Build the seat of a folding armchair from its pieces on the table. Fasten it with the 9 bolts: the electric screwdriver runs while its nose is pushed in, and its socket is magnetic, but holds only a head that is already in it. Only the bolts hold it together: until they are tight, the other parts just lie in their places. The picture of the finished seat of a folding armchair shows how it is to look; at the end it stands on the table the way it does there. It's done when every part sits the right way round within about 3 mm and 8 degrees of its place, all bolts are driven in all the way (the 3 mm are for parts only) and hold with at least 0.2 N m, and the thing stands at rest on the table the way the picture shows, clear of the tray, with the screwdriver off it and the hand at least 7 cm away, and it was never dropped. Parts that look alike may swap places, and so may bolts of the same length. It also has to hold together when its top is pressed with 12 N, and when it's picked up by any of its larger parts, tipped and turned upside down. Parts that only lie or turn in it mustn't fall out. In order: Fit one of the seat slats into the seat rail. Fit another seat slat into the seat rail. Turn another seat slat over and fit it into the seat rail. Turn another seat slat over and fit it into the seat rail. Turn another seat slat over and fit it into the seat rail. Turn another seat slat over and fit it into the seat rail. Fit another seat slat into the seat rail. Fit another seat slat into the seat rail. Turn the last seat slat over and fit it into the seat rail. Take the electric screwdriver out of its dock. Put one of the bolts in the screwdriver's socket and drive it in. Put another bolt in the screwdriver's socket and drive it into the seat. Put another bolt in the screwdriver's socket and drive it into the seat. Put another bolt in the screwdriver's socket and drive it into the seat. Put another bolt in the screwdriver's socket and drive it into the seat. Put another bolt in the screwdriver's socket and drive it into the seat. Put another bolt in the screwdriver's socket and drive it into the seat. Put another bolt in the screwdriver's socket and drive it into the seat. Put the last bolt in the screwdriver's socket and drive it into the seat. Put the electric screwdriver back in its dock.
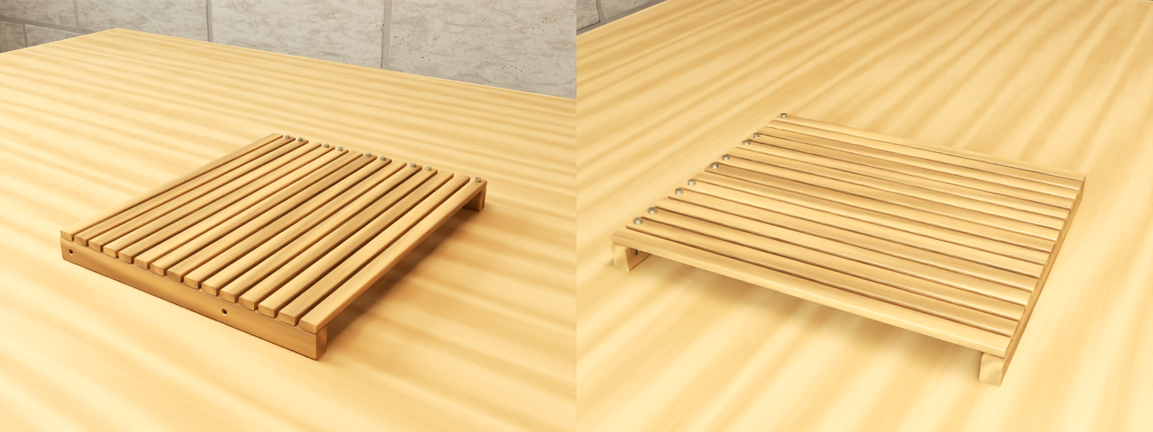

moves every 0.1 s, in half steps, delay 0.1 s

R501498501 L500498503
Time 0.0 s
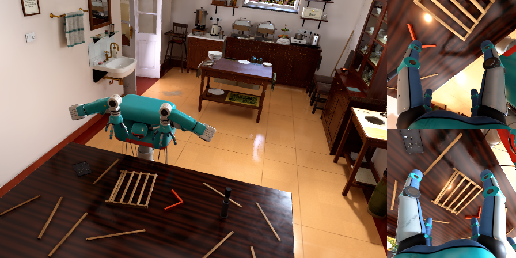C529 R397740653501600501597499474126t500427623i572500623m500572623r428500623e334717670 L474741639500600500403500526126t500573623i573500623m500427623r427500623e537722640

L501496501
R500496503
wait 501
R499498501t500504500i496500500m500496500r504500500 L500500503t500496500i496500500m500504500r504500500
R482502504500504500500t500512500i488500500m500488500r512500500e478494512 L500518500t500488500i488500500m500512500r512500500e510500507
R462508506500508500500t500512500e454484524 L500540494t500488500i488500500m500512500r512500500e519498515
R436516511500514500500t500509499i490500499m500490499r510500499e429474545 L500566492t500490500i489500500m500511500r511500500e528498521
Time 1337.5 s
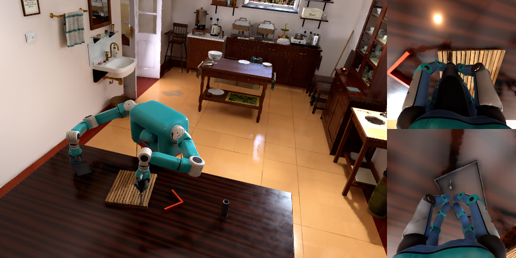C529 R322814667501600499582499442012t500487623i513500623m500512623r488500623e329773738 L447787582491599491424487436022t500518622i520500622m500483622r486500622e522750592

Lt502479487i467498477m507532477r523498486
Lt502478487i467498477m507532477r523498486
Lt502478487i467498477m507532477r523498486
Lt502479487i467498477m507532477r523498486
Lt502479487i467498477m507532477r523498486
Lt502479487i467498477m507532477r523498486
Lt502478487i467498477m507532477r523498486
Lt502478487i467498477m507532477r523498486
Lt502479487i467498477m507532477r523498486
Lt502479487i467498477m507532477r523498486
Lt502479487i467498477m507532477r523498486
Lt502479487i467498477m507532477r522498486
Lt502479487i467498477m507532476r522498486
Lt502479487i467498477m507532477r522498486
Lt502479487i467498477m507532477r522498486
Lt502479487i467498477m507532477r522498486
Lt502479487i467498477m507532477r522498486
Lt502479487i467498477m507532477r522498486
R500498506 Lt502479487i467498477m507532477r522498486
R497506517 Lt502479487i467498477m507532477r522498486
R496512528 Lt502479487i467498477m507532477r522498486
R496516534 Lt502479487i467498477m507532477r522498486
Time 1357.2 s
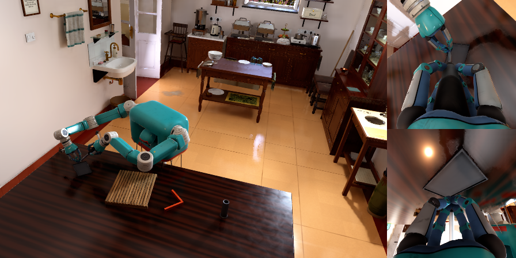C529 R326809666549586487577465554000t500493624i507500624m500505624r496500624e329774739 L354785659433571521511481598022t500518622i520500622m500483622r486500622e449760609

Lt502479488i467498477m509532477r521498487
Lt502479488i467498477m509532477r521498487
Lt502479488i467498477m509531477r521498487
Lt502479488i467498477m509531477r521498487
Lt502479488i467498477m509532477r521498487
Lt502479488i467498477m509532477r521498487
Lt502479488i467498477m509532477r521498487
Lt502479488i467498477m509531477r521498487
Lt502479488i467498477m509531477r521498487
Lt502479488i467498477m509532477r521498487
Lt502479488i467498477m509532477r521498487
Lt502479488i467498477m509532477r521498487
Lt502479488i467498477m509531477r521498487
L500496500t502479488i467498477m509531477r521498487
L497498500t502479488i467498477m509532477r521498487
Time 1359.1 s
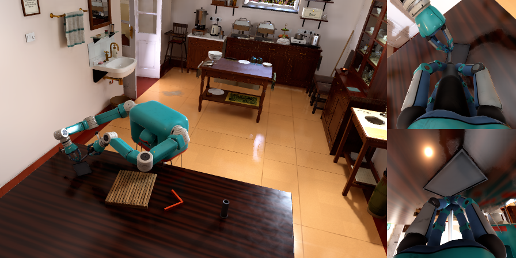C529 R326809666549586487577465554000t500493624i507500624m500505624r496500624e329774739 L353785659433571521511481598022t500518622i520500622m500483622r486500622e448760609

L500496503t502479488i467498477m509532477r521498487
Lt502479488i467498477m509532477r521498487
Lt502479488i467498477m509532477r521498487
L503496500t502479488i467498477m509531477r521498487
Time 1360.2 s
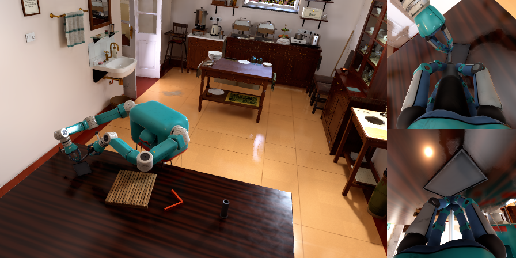C529 R326809666549586487577465554000t500493624i507500624m500505624r496500624e329774739 L353786659433571521511481598022t500518622i520500622m500483622r486500622e448760610

Lt502479488i467498477m509532477r521498487
Lt502479488i467498477m509532477r521498487
L503498500t502479488i467498477m509531477r521498487
L504498502t502479488i467498477m509531477r521498487
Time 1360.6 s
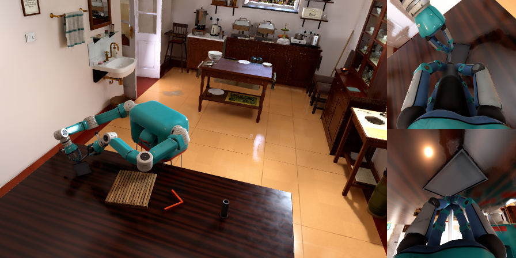C529 R326809666549586487577465554000t500493624i507500624m500505624r496500624e329774739 L353786659433571521511481598022t500518622i520500622m500483622r486500622e448760610

L503498503t502479488i467498477m509532477r521498487
L501496504t502479488i467498477m509532477r521497487
Lt502479488i467498477m509532477r521497487
L500494503t502479488i467498477m509531477r521497487
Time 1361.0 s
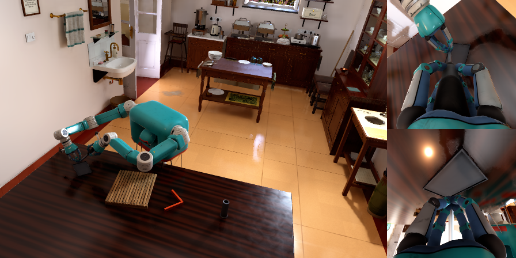C529 R326809666549586487577465554000t500493624i507500624m500505624r496500624e329774739 L353786659433571521511481598022t500518622i520500622m500483622r486500622e448761610

Lt502479488i467498477m509531477r521497487
Lt502479488i467498477m509531477r521497487
L501496499t502479488i467498477m509532477r521497487
Lt502479488i467498477m509532477r521497487
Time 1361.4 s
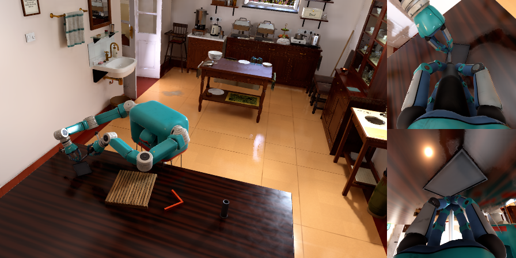C529 R326809666549586487577465554000t500493624i507500624m500505624r496500624e329774739 L352786659433572521511481598022t500518622i520500622m500483622r486500622e448761610

Lt502479488i467498477m509531477r521497487
Lt502479488i467498477m509531477r521497487
Lt502479488i467498477m509532477r521497487
Lt502479488i467498477m509532477r521497487
L501496501t502479488i467498477m509532477r521497487
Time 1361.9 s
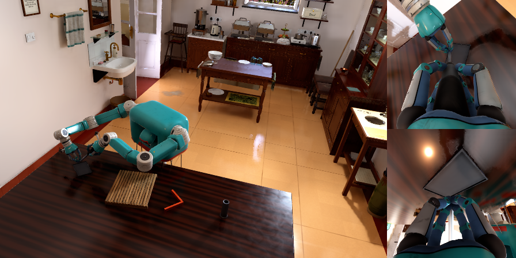C529 R326809666549586487577465554000t500493624i507500624m500505624r496500624e329774739 L352786659433571521511481598022t500518622i520500622m500483622r486500622e448761610

Lt502479488i467498477m509531477r521497487
Lt502479488i467498477m509531477r521497487
L500498503t502479488i467498477m509532477r521497487
Lt502479488i467498477m509532477r521497487
Lt502479488i468498478m509532477r521497487
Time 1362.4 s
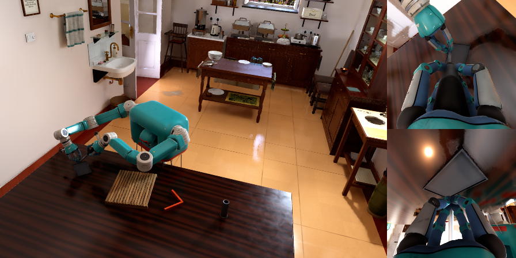C529 R326809666549586487577465554000t500493624i507500624m500505624r496500624e329774739 L352786659433571521511481598022t500518622i520500622m500483622r486500622e448761610

Lt502479488i467498477m509531477r521497487
Lt502479488i467498477m509531477r521497487
Lt502479488i467498477m509532477r521497487
Lt502479488i467498477m509532477r521497487
Lt502479488i467498477m509531477r521497487
Lt502479488i467498477m509531477r521497487
Rt500511493i484500490m500484490r517500490 Lt502479488i467498477m509532477r521497487
Rt500509495i486500492m500486492r514500492 Lt502479488i467498477m509532477r521497487
R499500501t500508495i488500493m500488493r513500493 Lt502479488i467498477m509531477r521497487
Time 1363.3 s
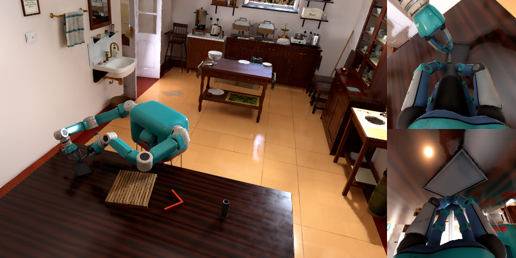C529 R326809666549586487577465554000t500493624i507500624m500505624r496500624e329774739 L352786659433572521511481598022t500518622i520500622m500483622r486500622e448761610

R493506504t500508496i489500494m500489494r511500494 Lt502479488i467498477m509531477r521497487
R487512507t500507497i490500495m500490495 Lt502479488i468498478m509532477r521497487
R483518508m500490495r510500495 Lt502479488i468498478m509532477r521497487
R481520507i491500495m500491495r509500494 Lt502479488i467498477m509532477r521497487
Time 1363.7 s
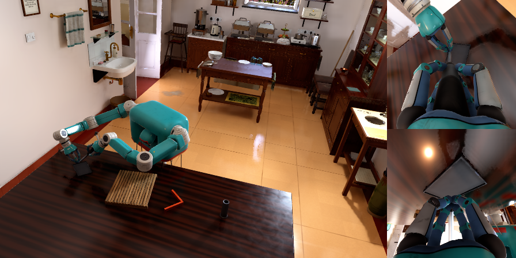C529 R324812667549586487577465554000t500493624i507500624m500505624r495500625e329774739 L352786659433572521511481598022t500518622i520500622m500483622r486500622e448761610

R480520505t500507496 Lt502479488i467498477m509531477r521497487
R486514502r509500495 Lt502479488i467498477m509531477r521497487
R494504503t500506497i491500496m500492496 Lt502479488i467498477m509532477r521497487
Rr508500496 Lt502479488i467498477m509532477r521497487
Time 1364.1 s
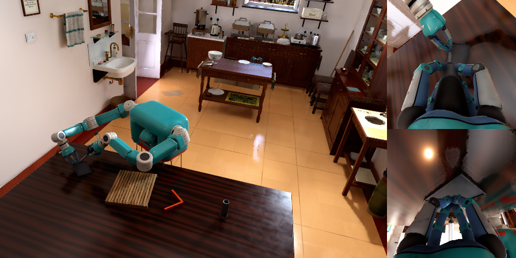C529 R320816667549586487577465554000t500493624i507500624m500505624r495500624e330775738 L352786659433571521511481598022t500518622i520500622m500483622r486500622e448761610

Lt502479488i467498477m509531477r521497487
Lt502479488i467498477m509531477r521497487
Lt502479488i467498477m509532477r521497487
Lt502479488i467498477m509532477r521497487
Lt502479488i467498477m509531477r521497487
Rm500492496 Lt502479488i467498477m509531477r521497487
Lt502479488i467498477m509532477r521497487
Lt502479488i467498477m509532477r521497487
Lt502479488i467498477m509531477r521497487
Lt502479488i467498477m509531477r521497487
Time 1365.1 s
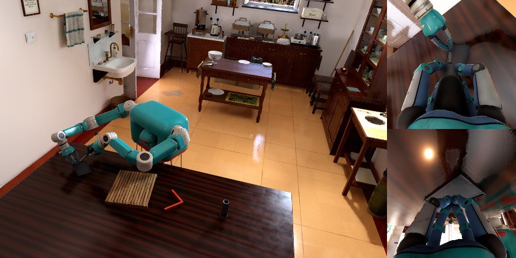C529 R320816667549586487577465554000t500493624i507500625m500506624r495500625e330775738 L352786659433571521511481598022t500518622i520500622m500483622r486500622e448761610

Lt502479488i467498477m509532477r521497487
Lt502479488i467498477m509532477r521497487
Lt502479488i467498477m509531477r521497487
Lt502479488i467498477m509531477r521497487
Lt502479488i467498477m509532477r521497487
Lt502479488i467498477m509532477r521497487
Lt502479488i467498477m509531477r521497487
Lt502479488i467498477m509531477r521497487
Lt502479488i467498477m509532477r521497487
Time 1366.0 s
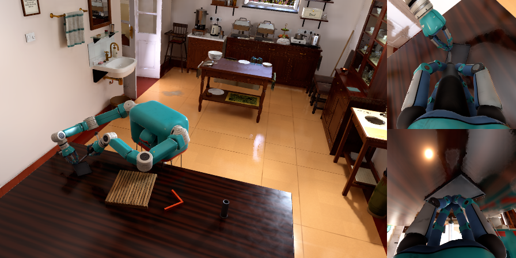C529 R320816667549586487577465554000t500493624i507500625m500506624r495500625e330775738 L352786659433571521511481598022t500518622i520500622m500483622r486500622e448761610

Lt502479488i467498477m509532477r521497487
Lt502479488i467498477m509531477r521497487
Lt502479488i467498477m509531477r521497487
Lt502479488i467498477m509532477r521497487
Lt502479488i467498477m509532477r521497487
Lt502479488i467498477m509531477r521497487
Lt502479488i467498477m509531477r521497487
Lt502479488i467498477m509531477r521497487
Lt502479488i467498477m509532477r521497487
Lt502479488i467498477m509532477r521497487
Lt502479488i467498477m509531477r521497487
Lt502479488i467498477m509531477r521497487
Lt502479488i467498477m509531477r521497487
Lt502479488i467498477m509532477r521497487
Lt502479488i467498477m509532477r521497487
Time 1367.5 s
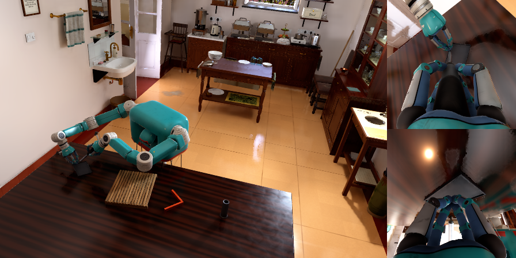C529 R320816667549586487577465554000t500493624i507500625m500506624r495500625e330775738 L352786659433571521511481598022t500518622i520500622m500483622r486500622e448761610

Lt502479488i467498477m509531477r521497487
Lt502479488i467498477m509531477r521497487
Lt502479488i467498477m509531477r521497487
Lt502479488i467498477m509532477r521497487
Lt502479488i467498477m509532477r521497487
Lt502479488i467498477m509531477r521497487
Lt502479488i467498477m509531477r521497487
Lt502479488i467498477m509531477r521497487
Lt502479488i467498477m509532477r521497487
Lt502479488i467498477m509532477r521497487
Lt502479488i467498477m509531477r521497487
Lt502479488i467498477m509531477r521497487
Lt502479488i467498477m509531477r521497487
Lt502479488i467498477m509532477r521497487
Lt502479488i467498477m509532477r521497487
Lt502479488i467498477m509531477r521497487
Lt502479488i467498477m509531477r521497487
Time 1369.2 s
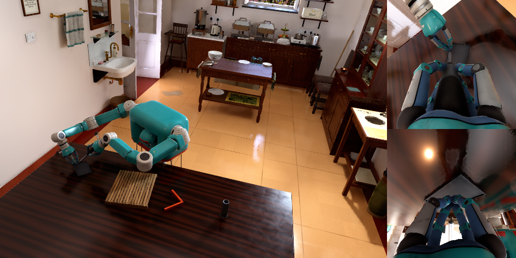C529 R320816667549586487577465554000t500493624i507500625m500506624r495500625e330775738 L352786659433571521511481598022t500518622i520500622m500483622r486500622e448761610

Lt502480488i467498477m509531477r521497487
Lt502480488i467498477m509532477r521497487
Lt502479488i467498477m509532477r521497487
Lt502479488i467498477m509531477r521497487
Lt502479488i467498477m509531477r521497487
Lt502480488i467498477m509531477r521497487
Lt502480488i467498477m509532477r521497487
Lt502479488i467498477m509532477r521497487
Lt502479488i467498477m509531477r521497487
Lt502480488i467498477m509531477r521497487
Lt502480488i467498477m509531477r521497487
R496486504 L510496493503496497500t502480488i467498477m509532477r521497487
R487468507 L525494482509488492500t502479488i467498477m509532477r521497487
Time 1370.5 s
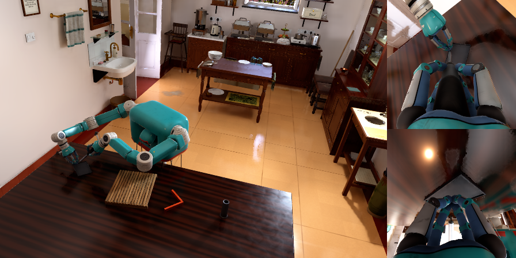C529 R320816667549586487577465554000t500493624i507500625m500506624r495500625e330775738 L352786659433571521511481598022t500518622i520500622m500483622r486500622e448761610

R495452521503500506500t500505497i493500496m500494496r507500496 L545492466516478485500t502479488i467498477m509531477r521497487
R519446540504500513500t500500498i498500497m500500497r501500497e480484555 L561490451522470479500t502480488i467498477m509531478r521497487
R541446558505500520500t500496498i504500498m500505498r495500498e474478580 L572490443525464477500t502480488i467498477m509531477r521497487
R558448567506500524500t500495499i505500499m500507499r493500499e475472587 L577490441523460475500t502480488i467498477m509532477r521497487
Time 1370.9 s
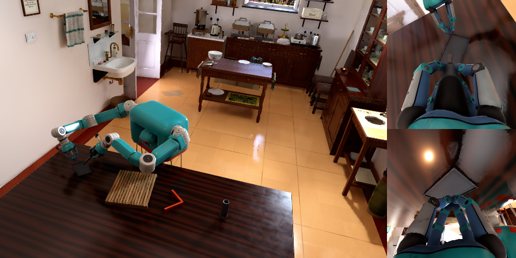C529 R320808672545589488578468553001t500492624i508500624m500506624r494500624e327772743 L361786652438576520494470595022t500518622i520500622m500483622r486500622e454761605

R564452571508500526500e479460583 L577494441522458474500t502480488i467498477m509532477r521497487
R563452573508500526500 L577490441522456474500t502480488i467498477m509531477r521497487
R563450573506500524500 L578488443521456475500t502480488i467498477m509531477r521497487
R563450573506500524500e493446554 L578488443519456476500t502480488i467498477m509531477r521497487
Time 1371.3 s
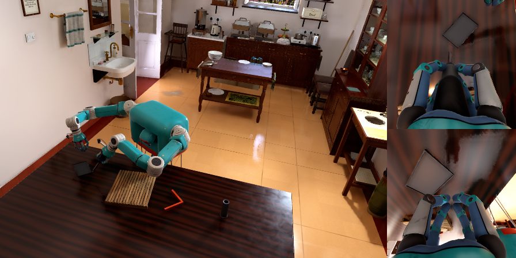C529 R332797687526596492583481552012t500487623i512500623m500512623r488500623e323764761 L377785639447584516459459581022t500518622i520500622m500483622r486500622e467760597

R563452570508500526500e495434544 L577490441518454478500t502480488i467498477m509532477r521497487
R563454564508500523500e498440530 L575492443518452478500t502480488i467498477m509532477r521497487
R552462552507498519500e499444520 L574490441515452478500t502480488i467498477m509531477r521497487
R536472541505500514500 L571490438513452476500t502480488i467498477m509531477r521497487e557480485
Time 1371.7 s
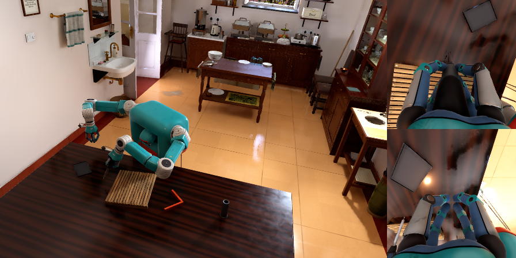C529 R345788702508600497586495551013t500487623i513500623m500513623r487500623e322752771 L394783626457590511428458555022t500518622i520500622m500483622r486500622e480757592

R521480525503500509500 L571486438513452479500t502480488i467498477m509531477r521497487
R510488510 L574484438512452481500t502480488i467498477m509532477r521497487
L577490439509452480500t502480488i467498477m509532477r521497487
L577488439506450480500t502480488i467498477m509531477r521497487
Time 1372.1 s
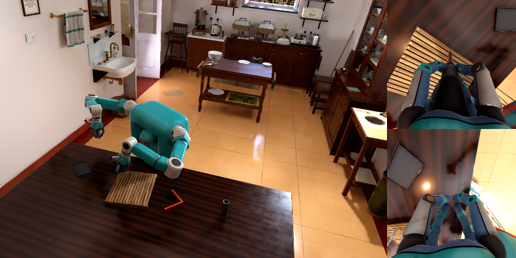C529 R350784708500600499586500552013t500487623i513500623m500513623r487500623e322745773 L411782613469595507408468521022t500518622i520500622m500483622r486500622e493753589

L577488441506450480500t502480488i467498477m509531477r521497487
L577488441505448482500t502480488i467498477m509532477r521497487
L575488440503448483500t502480488i467498477m509532477r521497487
L575488440502448482500t502480488i467498477m509532477r521497487
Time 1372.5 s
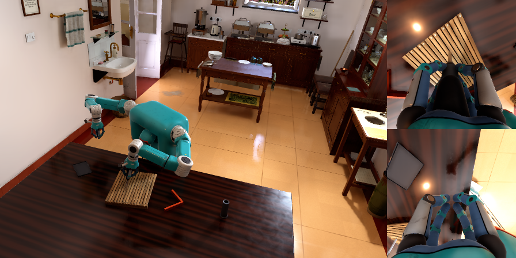C529 R350784708501600500586500552013t500487623i513500623m500513623r487500623e322746773 L425781601479598503403479487022t500518622i520500622m500483622r486500622e506749589

L574486444500450483500t502480488i467498477m509531477r521497487
L571486447498452486500t502480488i467498477m509531477r521497487
L561490456497460489500t502480488i467498477m509532477r521497487
L542494469497472491500t502480488i467498477m509532477r521497487
